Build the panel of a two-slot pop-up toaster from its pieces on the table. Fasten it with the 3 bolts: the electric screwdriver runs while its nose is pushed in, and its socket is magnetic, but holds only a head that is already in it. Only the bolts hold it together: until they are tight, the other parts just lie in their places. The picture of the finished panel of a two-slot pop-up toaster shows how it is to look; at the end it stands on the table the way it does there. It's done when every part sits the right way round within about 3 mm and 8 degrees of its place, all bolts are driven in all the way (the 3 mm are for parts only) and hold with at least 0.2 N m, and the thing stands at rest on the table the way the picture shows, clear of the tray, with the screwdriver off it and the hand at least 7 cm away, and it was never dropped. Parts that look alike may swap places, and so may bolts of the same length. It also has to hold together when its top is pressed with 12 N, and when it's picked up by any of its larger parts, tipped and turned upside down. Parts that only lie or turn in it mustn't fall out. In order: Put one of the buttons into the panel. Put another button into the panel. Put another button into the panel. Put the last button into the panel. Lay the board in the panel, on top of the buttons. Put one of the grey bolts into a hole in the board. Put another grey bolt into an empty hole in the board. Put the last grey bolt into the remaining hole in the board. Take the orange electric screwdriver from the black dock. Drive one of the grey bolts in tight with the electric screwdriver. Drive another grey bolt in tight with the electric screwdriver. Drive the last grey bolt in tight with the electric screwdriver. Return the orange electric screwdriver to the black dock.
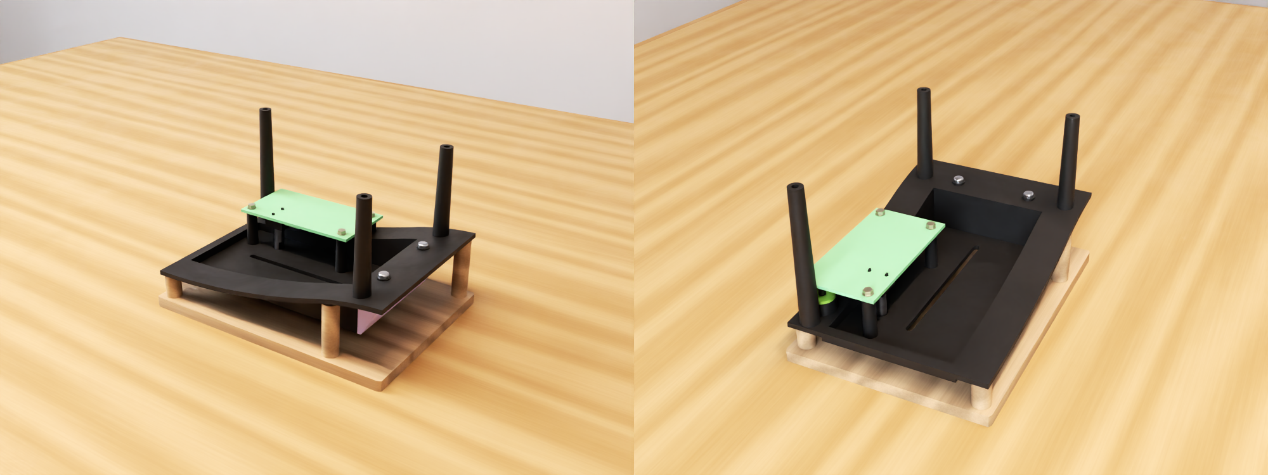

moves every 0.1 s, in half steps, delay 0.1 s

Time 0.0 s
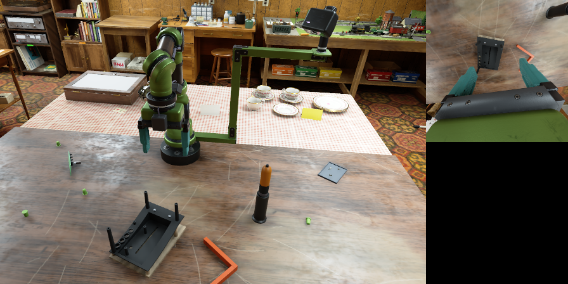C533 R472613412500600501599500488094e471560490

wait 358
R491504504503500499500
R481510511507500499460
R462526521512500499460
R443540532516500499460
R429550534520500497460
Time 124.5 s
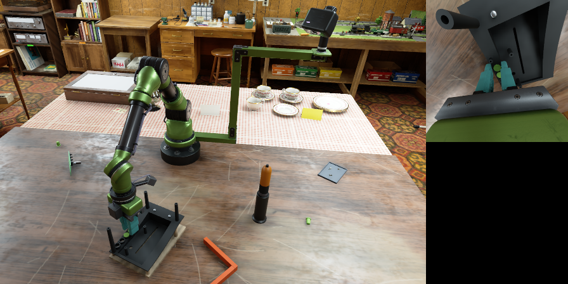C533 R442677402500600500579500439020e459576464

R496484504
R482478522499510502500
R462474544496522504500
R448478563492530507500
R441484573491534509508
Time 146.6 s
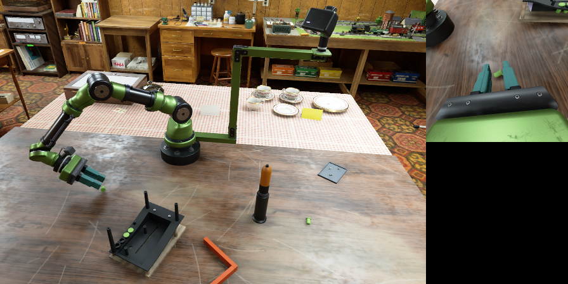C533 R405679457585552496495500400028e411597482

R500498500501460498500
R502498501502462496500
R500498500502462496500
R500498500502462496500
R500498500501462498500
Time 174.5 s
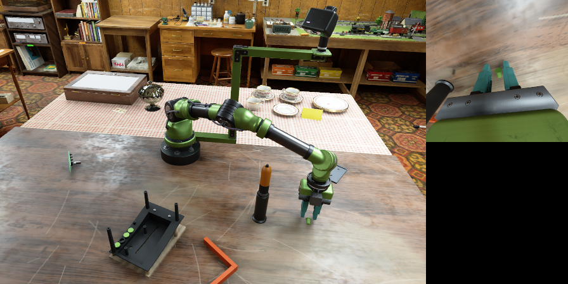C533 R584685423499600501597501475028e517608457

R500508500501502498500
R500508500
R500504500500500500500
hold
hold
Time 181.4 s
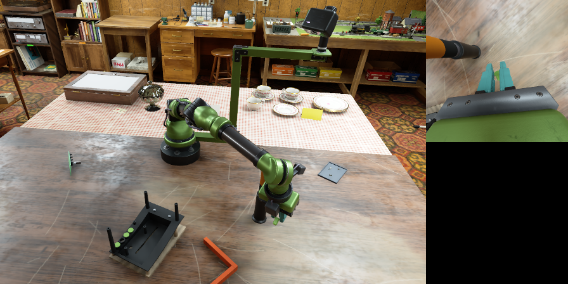C533 R549660400522593529578501437016e493603447

R414476465518528482500
R413476469518528482500
R413476474518528482500
R410476474516528481500
R409476476514528480500
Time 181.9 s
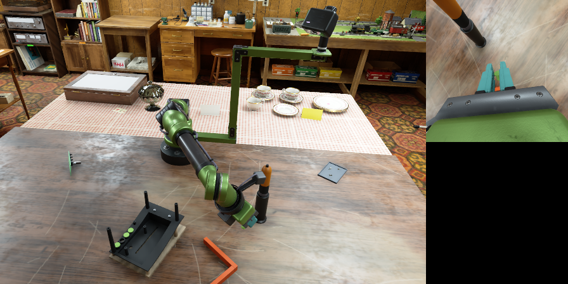C533 R526654391545582535559502419016e473604443

R409478476513528480500
R408482482513528480500
R409486490513528480500
R408488496511528479500
R409488499509526478500e413504530
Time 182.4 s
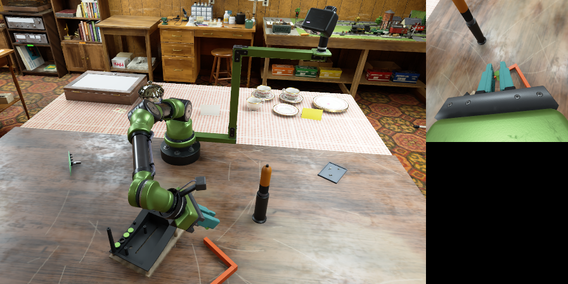C533 R501649386568567529536503407016e453604445

R409490499507526477500
R411492499506528476500
R411494504506528476500
R411496508506528476500
R413500512503528477500
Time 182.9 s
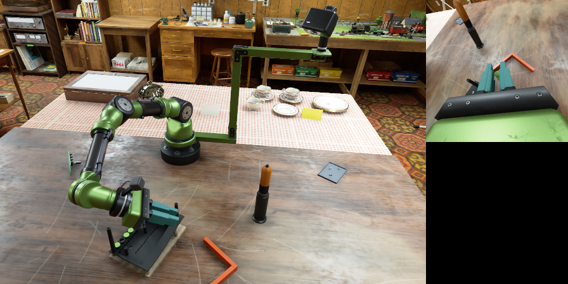C533 R477646386587548513512504401016e432605454

R417500514501528476500
R417504518499528475500
R416512525499528475500
R418522530498528477500e438526565
R419532531496528478500e447526560
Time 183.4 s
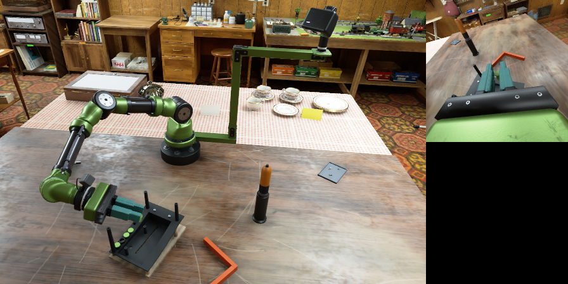C533 R454648390596527488486505401016e414607469

R433552526497524480500e468522536
R454572519498516486500e488524505
R474574507497508492500e498532486
R486562493
R492544489500500500500
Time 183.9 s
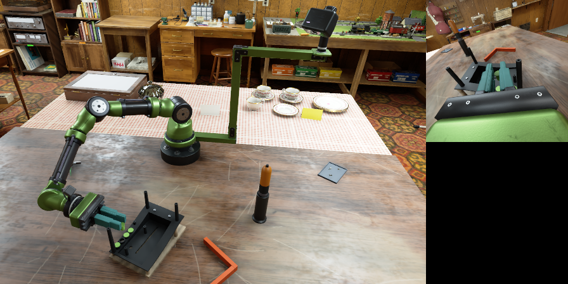C533 R440663395595513472471505404016e407615475

R496530496
R498516499
hold
hold
hold
R498500499500502500500
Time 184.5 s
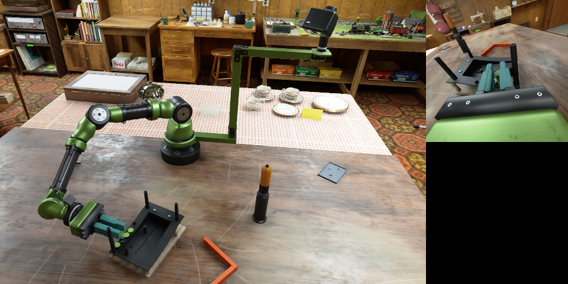C533 R440669394595513472471505404016e407621473

hold
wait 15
R503502499
R503504499
R501506498
R501510498
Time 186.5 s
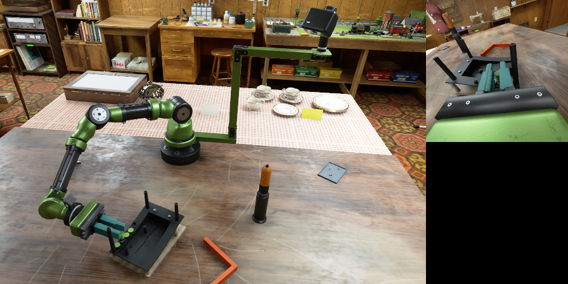C533 R440669393595513471471505405016e407621473

R501512498
R500512500
R500512500
R500500500
hold
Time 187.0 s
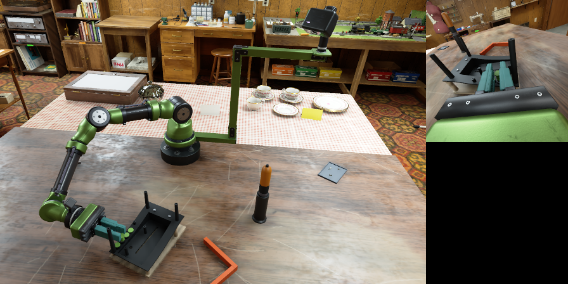C533 R440671393595513471470505405016e407623472

hold
hold
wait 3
R500498500
R498494499
R499492497
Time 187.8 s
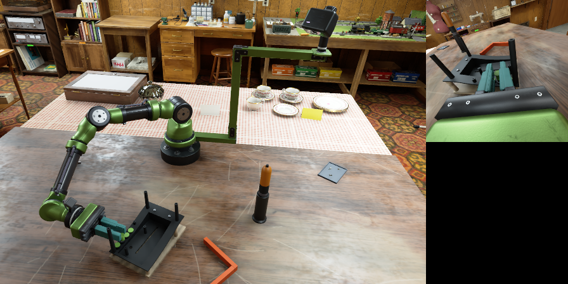C533 R440671393595513471471505405016e407622472

R499492497
hold
R500498500
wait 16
R500500500499500502500
R499502502498500504500
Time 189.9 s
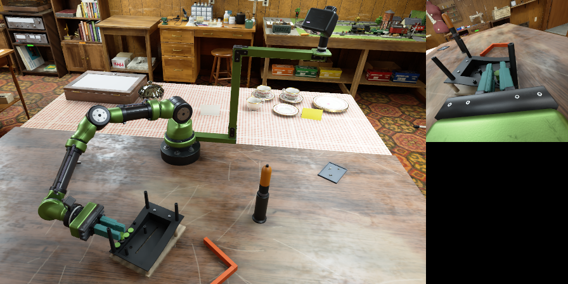C533 R440669393595513471470505405016e407621472

R499504502497500505500
R501508503496500507500
R502510501496500507500
R502510501
R500510500
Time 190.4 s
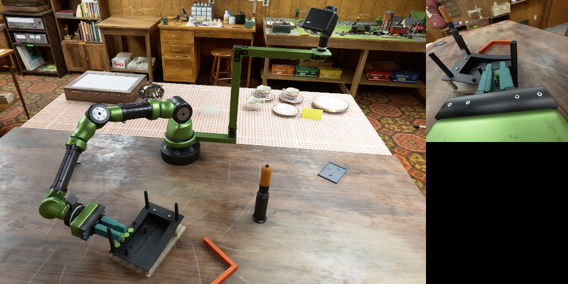C533 R440671393594517471470501405016e407620473

R500510500
R500510500
R500508500
R500506500500500500505
hold
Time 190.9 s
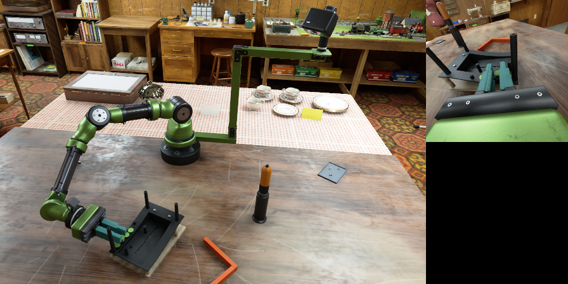C533 R440673393594518471470501405016e407622472

hold
hold
hold
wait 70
R500498500
R500492500
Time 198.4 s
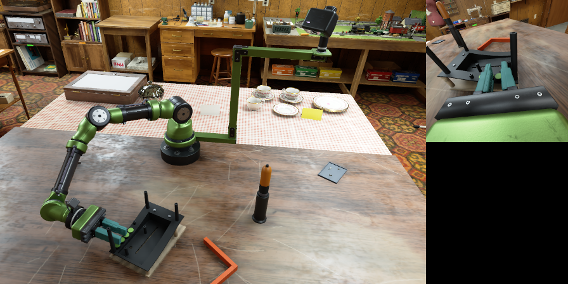C533 R440674393594518471470501405021e407622472

R499486502499502502500
R487480516502506510500
R473476531505508521500e506420528
R462478544509512527500e522396527
R459484551509514531500e535392524
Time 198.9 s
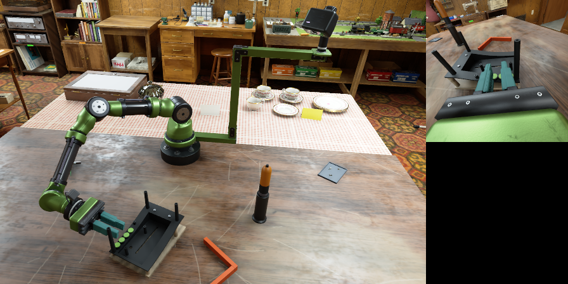C533 R437670396591525468467500406021e407612476

R458490553511514532500e544400520
R459492551512514533500e551412515
R459494549513516531500
R459494549513516531500
R459494551513516531500
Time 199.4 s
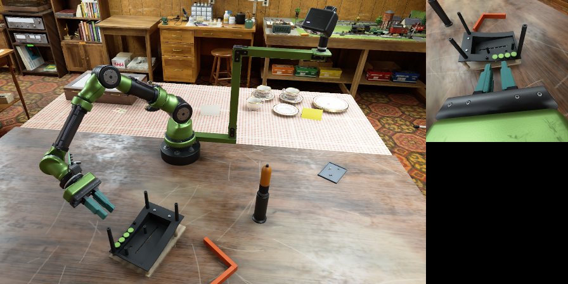C533 R426667410574554459454497411021e418587482

R460494552514514530500
R460496552517516529500
R461498550517516529500
R459498549517516529500
R455496549519516530500
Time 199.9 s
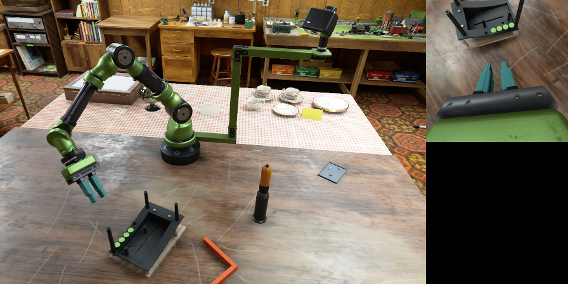C533 R415666423549577459442493419021e430573490

R458494548520516528500
R461496545520516528500
R460498547520518526500
R459498551520518526500
R458500553520518526500
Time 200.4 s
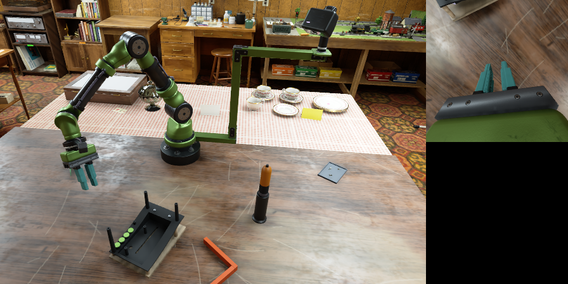C533 R405665435524591467433490426021e441565493

R460502552523518525500
R462500553524518523500
R463498551524518523500
R463500551524518523500
R463502551524518523500
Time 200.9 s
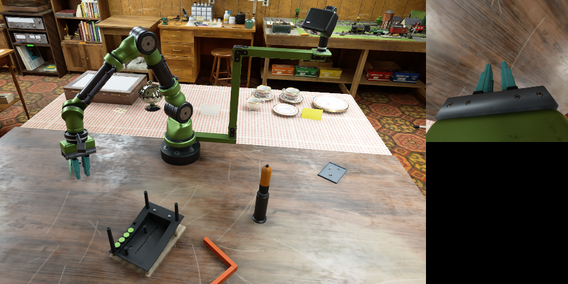C533 R393665450495599486423487437021e448563494

R461500550525518522500
R461500550525520522500
R461504550526520520500
R461508550526520520500
R461512550527520518500
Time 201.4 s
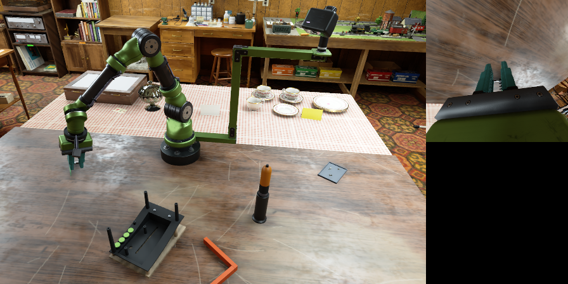C533 R382665463475596512416484448021e450563489

R462516548525518517500
R465526543523516516500
R470532536519514512500
R482528522511508505500
R491518509
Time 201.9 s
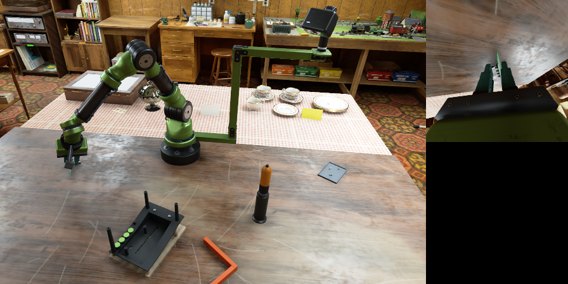C533 R372671475465586536411481458021e447570477

R496508503
hold
hold
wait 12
R499504502
R496506503
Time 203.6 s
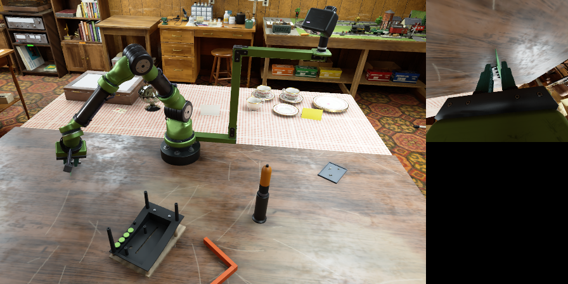C533 R371673477465585538411481459021e446572475

R496510504501500503500
R496510503
R496510503500498500500
R496510503
R496510503
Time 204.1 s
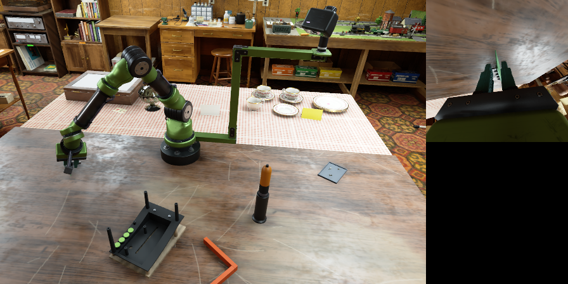C533 R370675477464585538411481459021e445573474

R496508503
R496508504
R497508505
R498508504
R499506502
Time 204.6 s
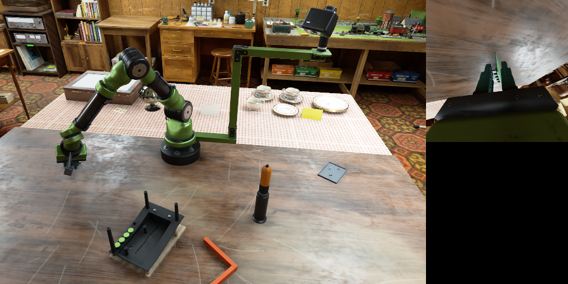C533 R369678478464585538411481458021e443574473

hold
hold
R500500500500500500497
hold
hold
R500500500500500500497
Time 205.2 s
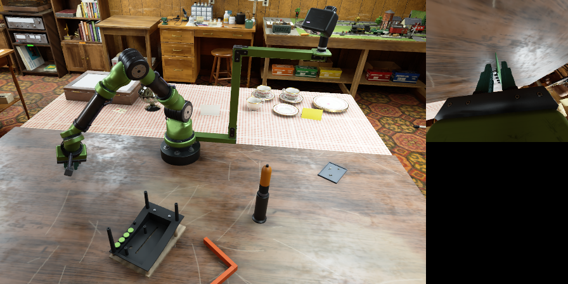C533 R369679479464585538411481458018e443575472

hold
R500500500500500500497
hold
R500500500500500500497
hold
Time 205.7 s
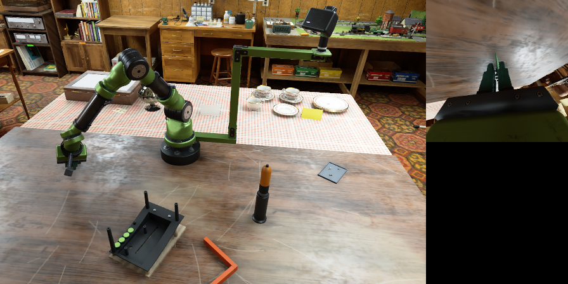C533 R369679479464585538411481458012e443575472

R500500500500500500497
hold
hold
hold
hold
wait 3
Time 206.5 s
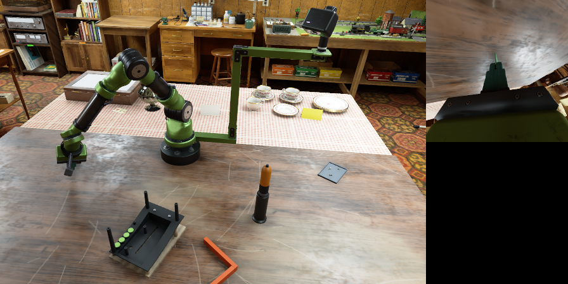C533 R369679479464585538411481458002e443575472

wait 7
R500496500
R500488500
R502468496496498500500
R508442493487498498500
R518434491478496495500
R523444489471494492500
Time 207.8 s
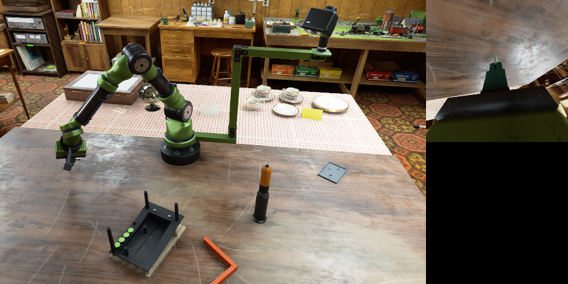C533 R370672478464587534411479458002e446570478

R527458487466492492500
R530466486464492491500
R531474484464492491500
R529480483463490493500
R531484484463490493500
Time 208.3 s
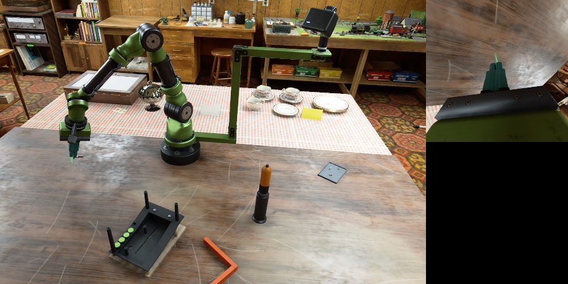C533 R377661474470595503412474460002e453560498

R532486485464490491500
R531488484464488491500
R529490483466488492500
R529490483465488494500
R528492485463488493500
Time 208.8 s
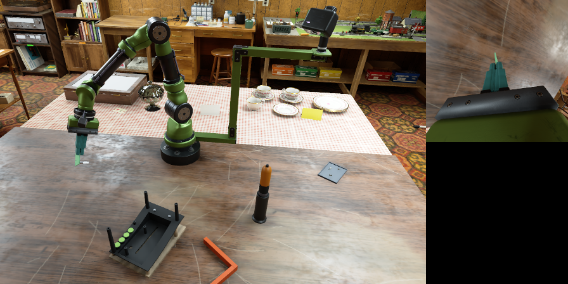C533 R386657470479593469414467461002e458558508

R528494485463486493500
R529496483465486494500e488502496
R530498481465486494500
R531500482465484494500
R531502484467484494500e464510482
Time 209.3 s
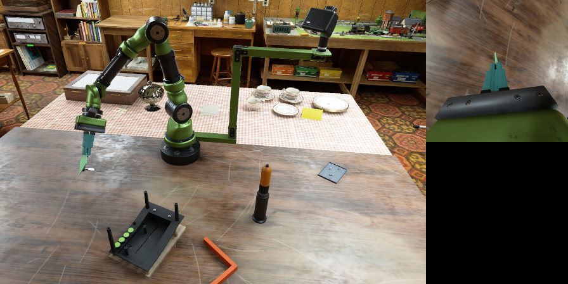C533 R393655465490578438416460463002e456558509

R531506482467484494500
R530510481467482494500e443522467
R529516483465482494500e432530461
R528528485467484494500
R526542489471486496500e413550463
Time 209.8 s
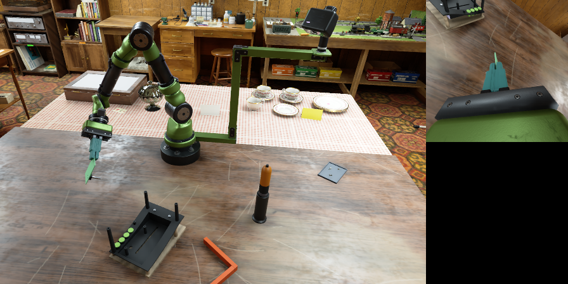C533 R401657461505555416419453464002e443562502

R518542491481490497500e430550462
R509532496
R503516499e482516486
R500506500
R500502500500500500500
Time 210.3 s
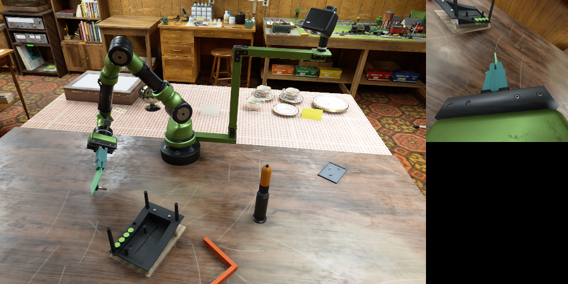C533 R405666459512542410420450466002e428572494

hold
hold
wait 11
R499502502
hold
R499504502
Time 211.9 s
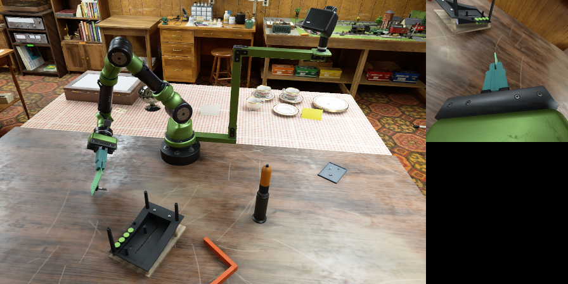C533 R405666460512542410420450466002e428572494

R499506502
R499506502
R499504502
R498504499
hold
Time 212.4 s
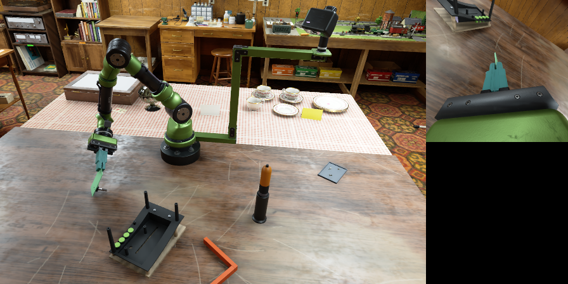C533 R405667460512542410420450466002e427573494

hold
hold
hold
hold
R500500500500500500520
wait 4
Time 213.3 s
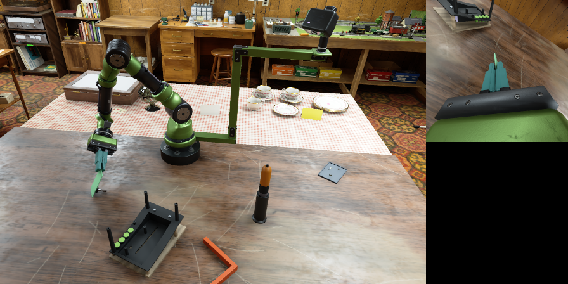C533 R404668460512542410420450466012e426574494

hold
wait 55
R501500503
R499498506
R498494513e502500496
R495484522500496500500e504498496
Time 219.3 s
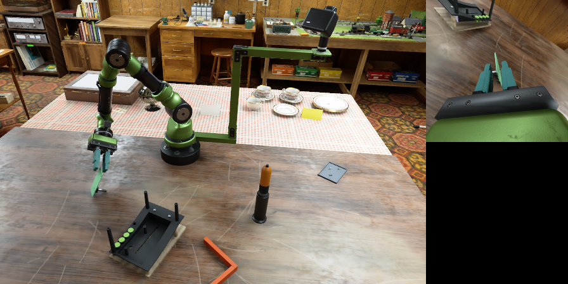C533 R404667461512542410420450466022e426574494

R495476527504488497500
R495476515507478495500
R496482498508470493540
R498488490509466491540
R497490492511464492540
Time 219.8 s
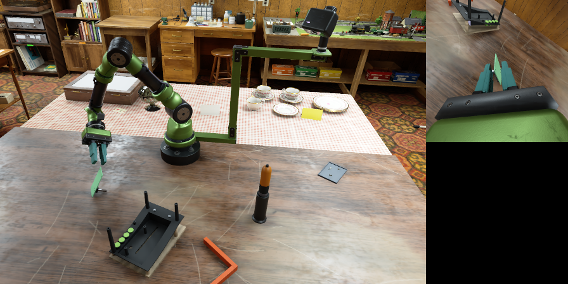C533 R403662464529545416426455450022e428573494

R497492492512464495540
R498494490512464495540
R498496490513464496528
R498498490513464496500
R498500490513466497500
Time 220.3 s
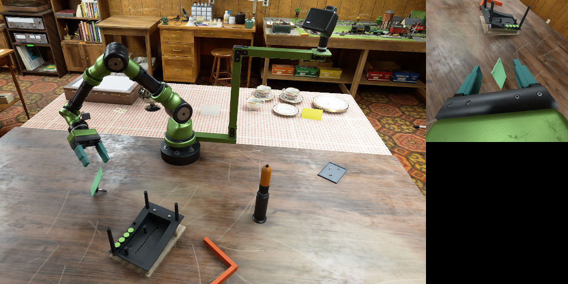C533 R403660462557552437446466423070e425576491

R498498490513466497500
R500500491513464500500
R500502491513464500500
R498504490513466500500
R497504492513466502500
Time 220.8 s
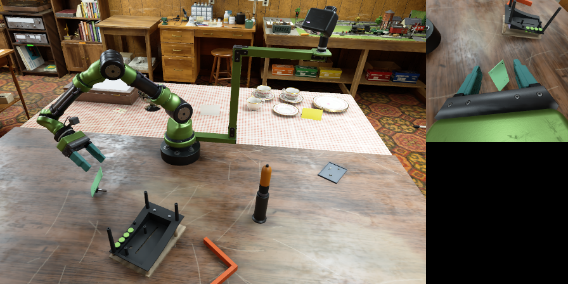C533 R403661459574558466474478406070e422580486

R499506493512464504500
R497508492512464504500
R497510492513464505500
R496514491512464506500
R496518491510464507500
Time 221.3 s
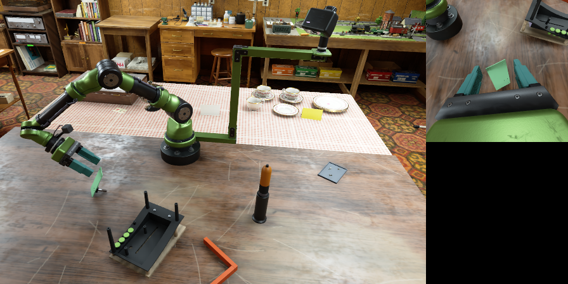C533 R402662457578562495504488401070e420586480

R497526492511466505500
R496538494510468507500
R497546496508470506500
R499542497506480505500
R499532497503492504500
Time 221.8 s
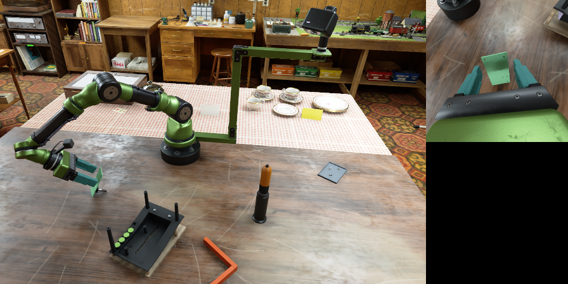C533 R401672455570566527536499407070e420593472

R499518497
hold
R500502500
hold
hold
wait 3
